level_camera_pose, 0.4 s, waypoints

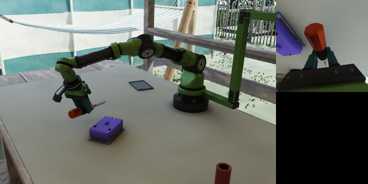R -216 481 1078, 24 92 31, -88 7 47, 33. Camera 548, 0 35 94, 100 -1 0
R446620519524592531412507547033

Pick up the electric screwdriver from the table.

R450598515521597489409523534000
